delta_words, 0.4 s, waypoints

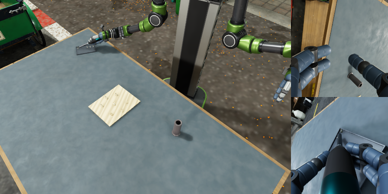R -404 927 1279, -90 43 -1, 32 69 65, 20, tips 0 -19 145, 12 17 145, -12 18 146. L 611 734 584, -31 84 -45, -50 -55 -67, 26, tips 0 22 146, 12 -21 147, -12 -21 147. Base. Camera 992, 0 78 63, 100 0 0

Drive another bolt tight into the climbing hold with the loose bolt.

R left 6 down 6 away 6 tipaway 0 close 15t500521491i500484494m500482493 L right 0 tipaway 0 close 1t500499500i500501500m500500500 B500500500
